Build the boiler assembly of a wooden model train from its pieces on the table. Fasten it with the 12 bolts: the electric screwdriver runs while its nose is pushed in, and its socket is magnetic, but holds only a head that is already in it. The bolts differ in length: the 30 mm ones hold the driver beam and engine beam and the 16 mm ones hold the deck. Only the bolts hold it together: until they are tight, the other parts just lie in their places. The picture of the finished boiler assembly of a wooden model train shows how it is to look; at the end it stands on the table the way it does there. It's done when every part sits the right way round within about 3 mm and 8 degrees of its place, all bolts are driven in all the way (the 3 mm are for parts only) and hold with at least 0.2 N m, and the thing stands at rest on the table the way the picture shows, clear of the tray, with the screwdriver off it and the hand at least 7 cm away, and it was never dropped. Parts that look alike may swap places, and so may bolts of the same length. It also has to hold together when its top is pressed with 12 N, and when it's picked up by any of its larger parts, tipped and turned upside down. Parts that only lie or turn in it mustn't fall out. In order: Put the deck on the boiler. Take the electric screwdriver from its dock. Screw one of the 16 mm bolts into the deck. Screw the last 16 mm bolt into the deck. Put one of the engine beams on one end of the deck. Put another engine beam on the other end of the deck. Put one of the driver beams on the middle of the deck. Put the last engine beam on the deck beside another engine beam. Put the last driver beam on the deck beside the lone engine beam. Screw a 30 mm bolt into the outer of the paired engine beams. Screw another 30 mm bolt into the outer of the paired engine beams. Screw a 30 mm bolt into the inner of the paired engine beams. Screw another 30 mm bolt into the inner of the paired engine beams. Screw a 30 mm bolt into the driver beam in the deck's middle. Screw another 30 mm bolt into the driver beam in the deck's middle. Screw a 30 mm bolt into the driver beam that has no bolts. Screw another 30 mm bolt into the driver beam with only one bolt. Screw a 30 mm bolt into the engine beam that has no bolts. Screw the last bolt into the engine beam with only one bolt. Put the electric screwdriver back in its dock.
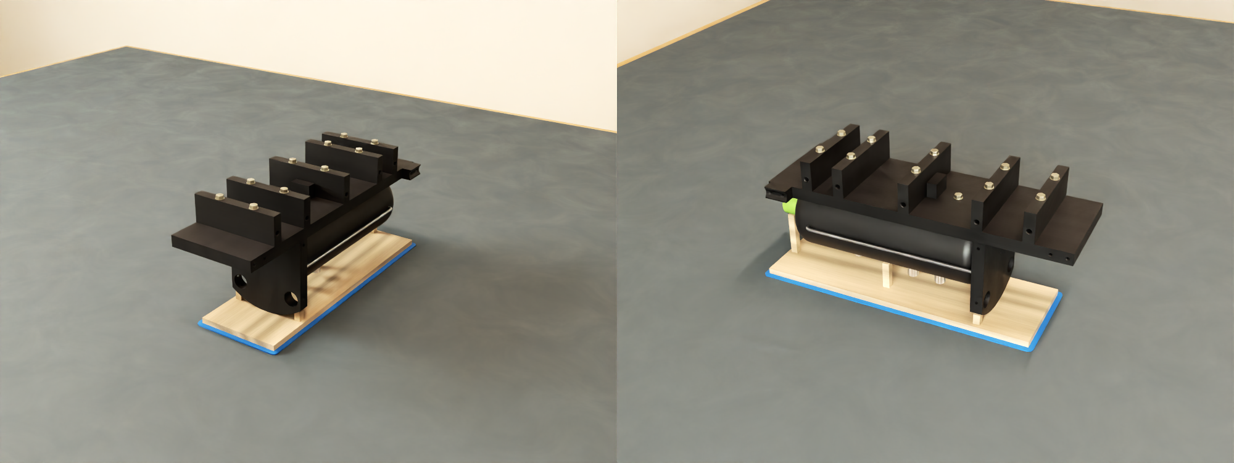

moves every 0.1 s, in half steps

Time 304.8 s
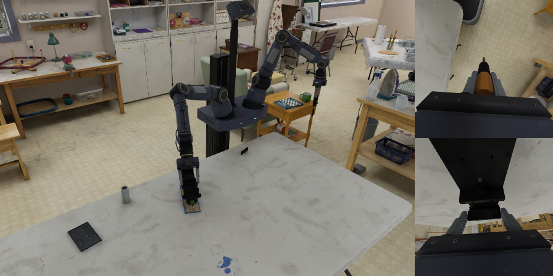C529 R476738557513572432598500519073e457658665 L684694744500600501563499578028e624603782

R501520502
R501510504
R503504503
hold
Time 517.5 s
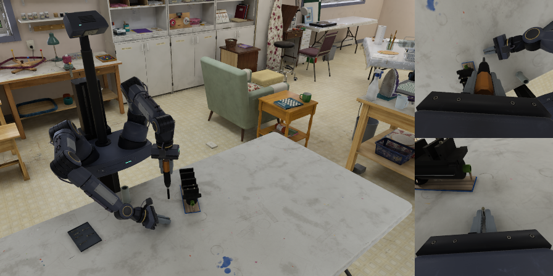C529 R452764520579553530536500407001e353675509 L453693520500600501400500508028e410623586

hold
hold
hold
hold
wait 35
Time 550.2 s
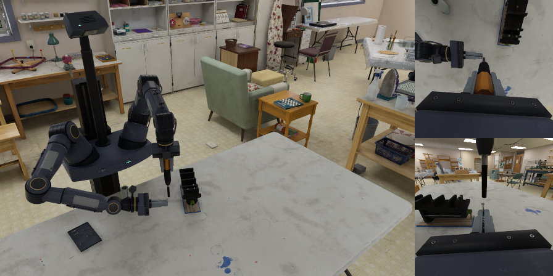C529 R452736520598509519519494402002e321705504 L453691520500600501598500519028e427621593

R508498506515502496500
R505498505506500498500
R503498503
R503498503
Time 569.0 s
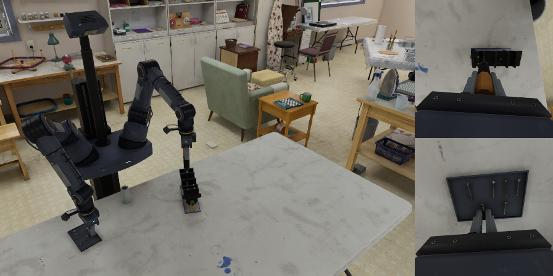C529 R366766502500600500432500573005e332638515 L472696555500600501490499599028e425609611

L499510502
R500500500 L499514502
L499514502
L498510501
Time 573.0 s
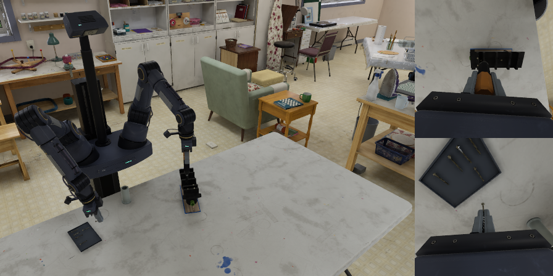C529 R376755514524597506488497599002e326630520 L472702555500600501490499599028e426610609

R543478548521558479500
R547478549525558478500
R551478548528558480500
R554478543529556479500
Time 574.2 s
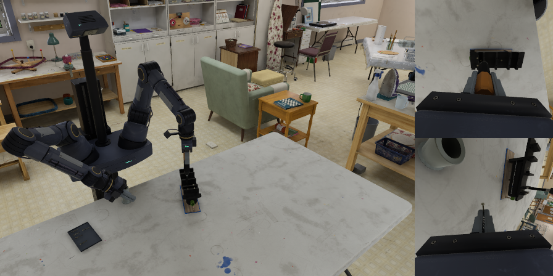C529 R412742534572567515565426518002e315648509 L472702555499600501490499599028e427610609

R561482501549540484500
R560482498551538483500
R561482495556536484500 L499506502
R561482489556532484500
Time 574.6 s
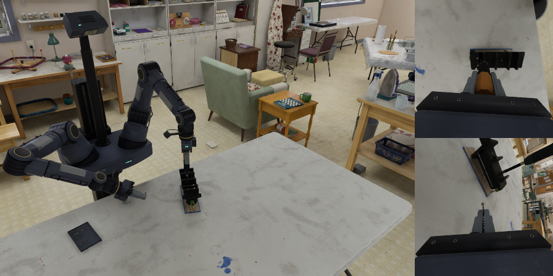C529 R426738533584552517554422468002e311667503 L472702555500600501490499599028e426610609

R562484484558530484500
R560486483558528486500 L501506502
R557488480558524486500
R556490476560522485500
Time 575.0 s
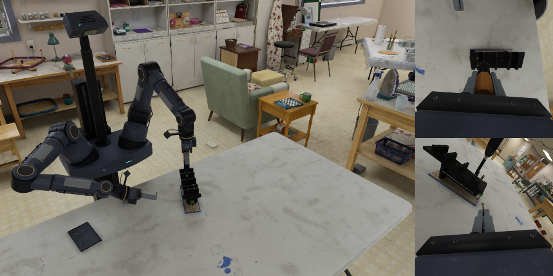C529 R439736528592534519536442428002e312688502 L472702555499600501490499599028e427610609

R551492475560520485500
R547494474561516487500
R542498478561512487500 L499506502
R534500482556510486500
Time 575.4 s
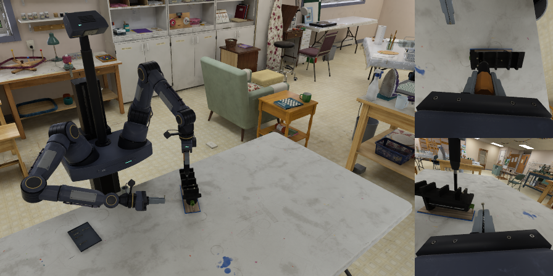C529 R449735523597516520523479405002e317702504 L472703555500600501490499599028e427610609

R525502487547508489500 L499506502
R518504491535506492500
R512500499520504496500 L501506502
R507498502510502499500
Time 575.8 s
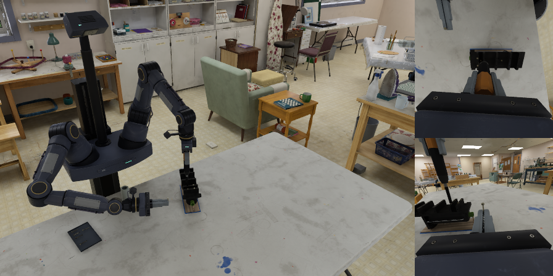C529 R453736521598506519519500402002e320710506 L472703555499600501490499599028e427610609

R504498501504500499500
R502498501 L499506502
hold
R501498502
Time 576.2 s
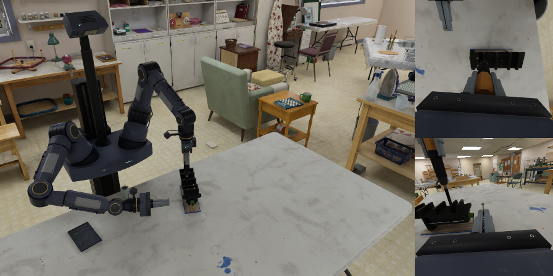C529 R453736521598506519519501402002e321711506 L472703555500600501490499599028e427611609

hold
L501506504
hold
L499506502
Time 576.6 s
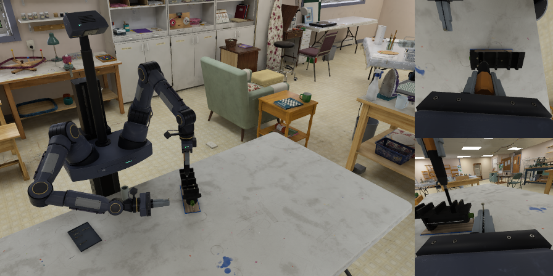C529 R453736521598506519519501402002e321711506 L472703555499600501490499600028e427611609

L499506502
hold
L499506502
hold
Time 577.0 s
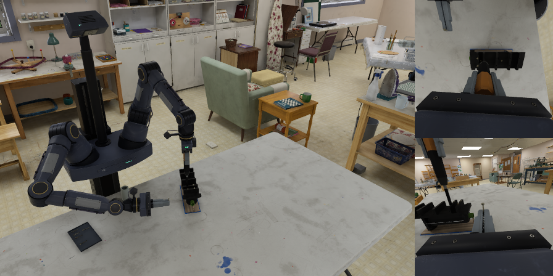C529 R453736521598506519519501402002e321711506 L472703555500600501490499599028e427610609

hold
hold
hold
hold
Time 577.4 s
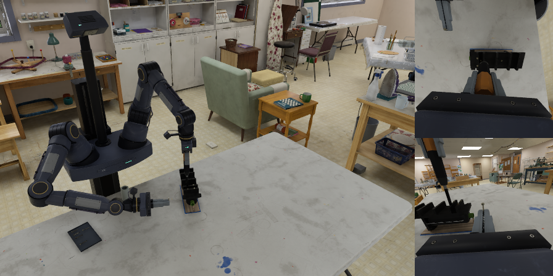C529 R453736521598506519519501402002e321711506 L472703555500600501489499599028e427610609

hold
hold
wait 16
L499502502
L499498502
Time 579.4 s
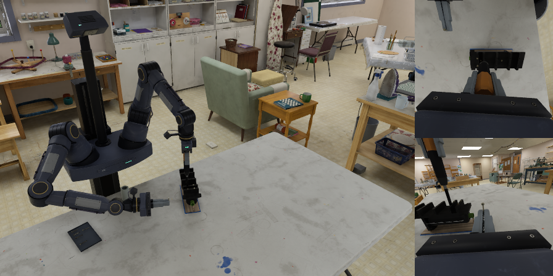C529 R453736521598506519519501402002e321711506 L472703555500600501490499599028e427610609

L498488501498504501500
L496476495498512501500
L490460486498524501500
L481454476498538501500
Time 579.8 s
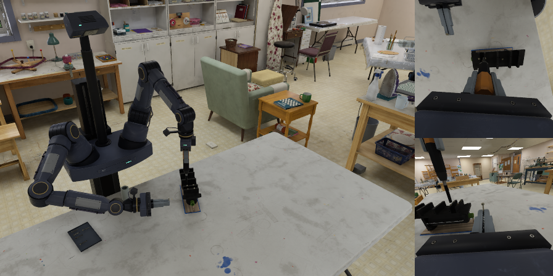C529 R454736521598506519519501402002e321711506 L471698553499600500500500600028e426610611

L478456467499548498500e493502490
L473460456499556498500
L469466451500558500500
L471470450500558500500
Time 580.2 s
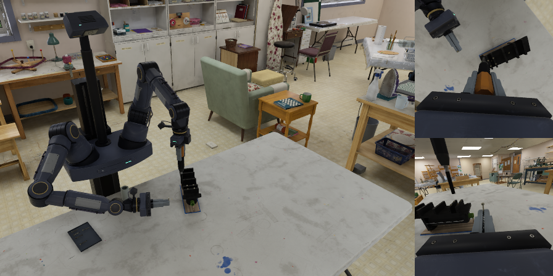C529 R453736521598506519519501402002e321711506 L466690543500600500540500592028e425610608

L471476450500558500500
L469478449500558500500
L469484449500558500500
L471486448498560501500
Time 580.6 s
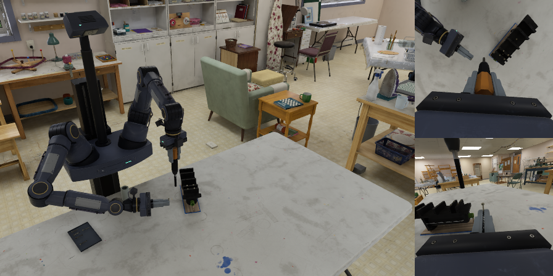C529 R453736521598506519519501402002e321711506 L460686532500600501576500565028e426614602

L472492452498558501500
L476502459500554500500
L481512468500548500500
L486516479498536501500
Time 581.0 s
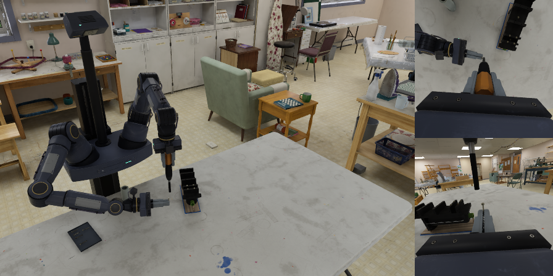C529 R453736521598506519519501402002e321711506 L454687522499600501596500529028e427619595

L491516490498522499500
L496514499499510498500
L499508502500504500500
L501504502
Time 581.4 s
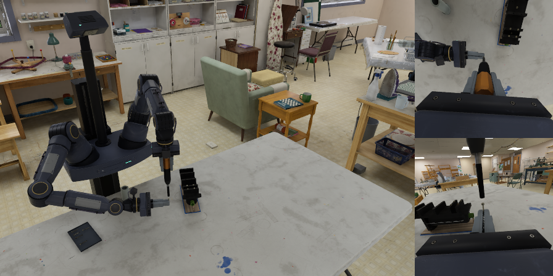C529 R453736521598506519519501402002e321711506 L453690520500600500598500518028e427620594

hold
L499498502
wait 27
L499500502
L499502504
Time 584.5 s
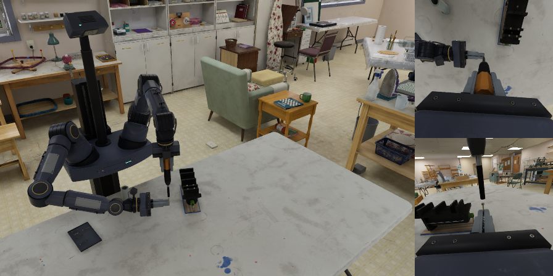C529 R453736521598506519519501402002e321711506 L453691520500600500598500518028e427620594

L499502504
L499502504
L499504504
L499502504
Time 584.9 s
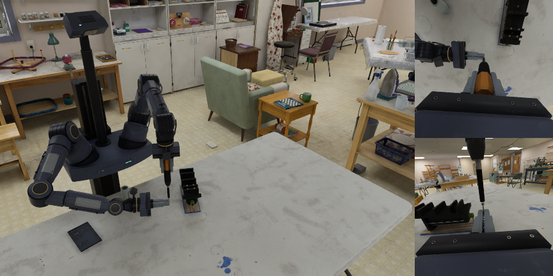C529 R453736521598506519519501402002e321711506 L453692521500600500598500518028e427620594

L499500502
L499500502
L499502502
L499500502500488500500
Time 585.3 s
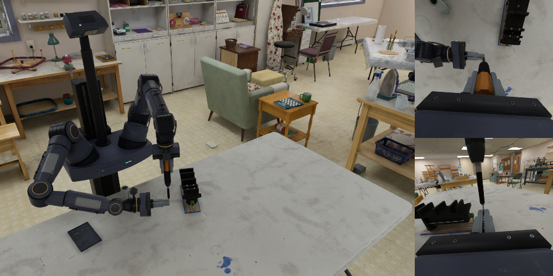C529 R453736521598506519519501402002e321711506 L453693521500600500598500518028e427620594

L499498502500466500500
L499498502500440500500
L499498502500420500500
L499498502500408500500
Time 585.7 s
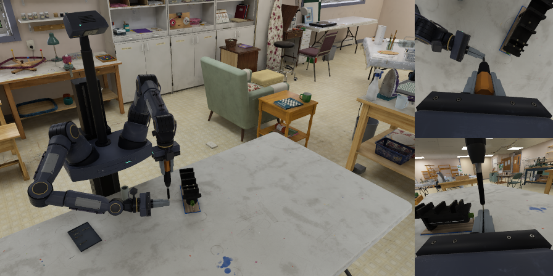C529 R453736521598506519519501402001e321711506 L453693521500600500582500557028e425620593

L499498502500402500500
L499498502500400500500
L497498503499398498500
L497498503499400498500e471504485
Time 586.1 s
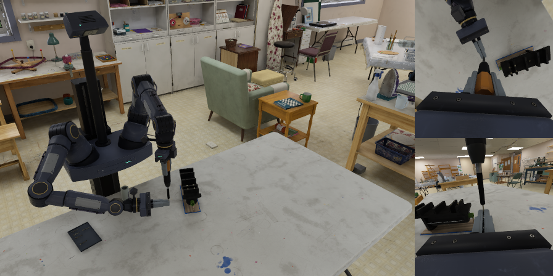C529 R453736521598506519519501402001e321710506 L453693521501600500520500598028e420620591

L499500502498400501500
L501500502500398500500
L501498502500398500500
L499498502499398498500
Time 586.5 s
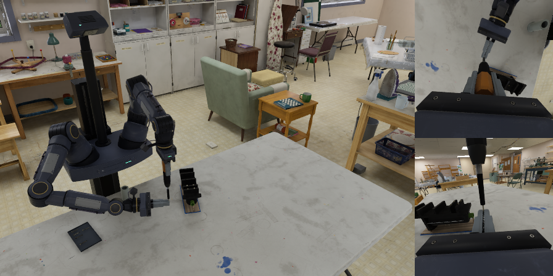C529 R453736521598506519519501402001e321710506 L453694521500600501447499585028e415621588

L499498502499398498500
L501496502500406500500
L501498502500414500500
L499498502499434498500
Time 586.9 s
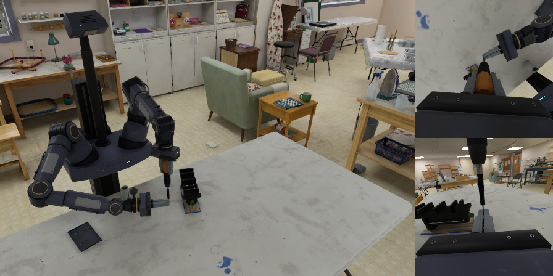C529 R453736521598506519519501402001e321710506 L453694520500600502404500529028e411623586

L499498502499458498500
L501498502500478500500
L502496501
L501494504
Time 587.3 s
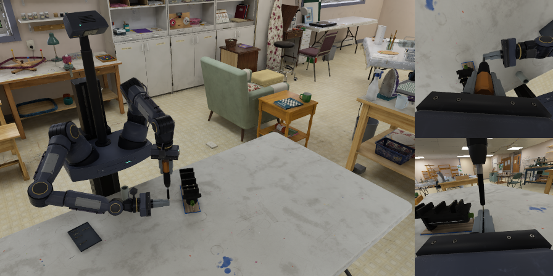C529 R453736521598506519519501402001e321711506 L453694520500600502400500508028e410624585

L501494504498500499500
R499498502
hold
hold
L501496502499500498500
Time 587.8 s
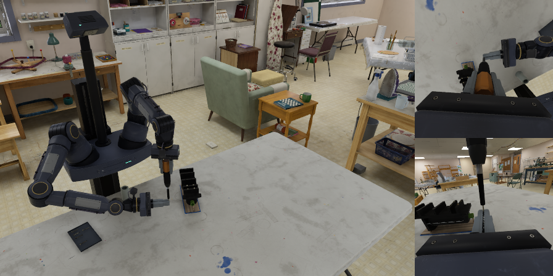C529 R453735521598506519519501402002e321711506 L453693520500600501400500508028e410623585

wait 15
L501498502
L501500502
R499498502500500500514
R499498502500500500507
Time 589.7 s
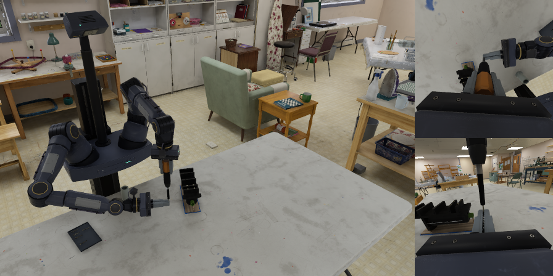C529 R453736521598506519519501402002e321711506 L453694520500600501400500508028e410624585

hold
hold
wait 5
L499496502
hold
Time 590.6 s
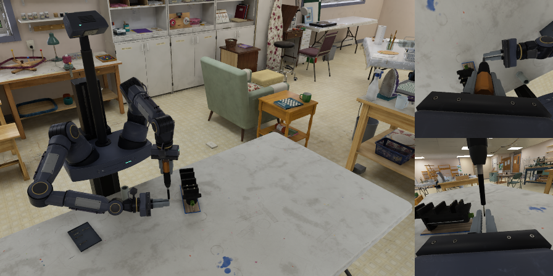C529 R453736521598506519519501402007e321711506 L453694520501600501400500508028e410623585

hold
hold
hold
hold
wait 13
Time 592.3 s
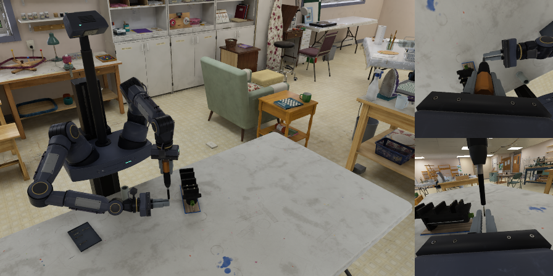C529 R453736521598506519519501402007e321711506 L453694520501600501400500508028e410623585

hold
hold
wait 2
R494498502 L500492508500506500500
R486498502498500501500 L504486513500514500500
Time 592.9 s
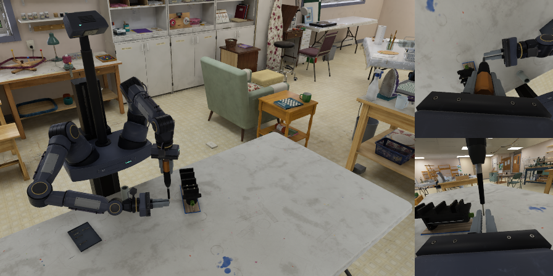C529 R452736521598506519519501402007e320710506 L453693521501600501401500511028e410623586

R474498497490498501500 L508480527500528500500
R463502494480498504500 L513474544501540502500e506474527
R456506492465496508500 L520474563501552502500
R454510490451492510500 L526478578500560500500
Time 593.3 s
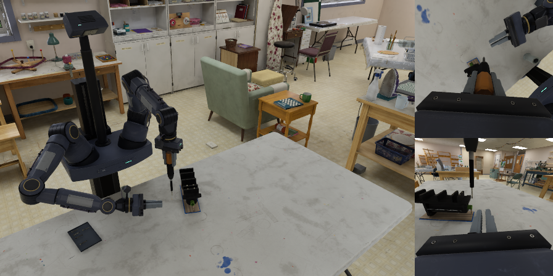C529 R444737519597514519521482404007e314706505 L457689531500600501410500543028e411617592

R455514488443490510500 L529484587500564500500
R454516486437488512500 L530488591501566502500
R454514486437484514500 L533494593501568502500
R454512486439482513500 L533498593500566500500
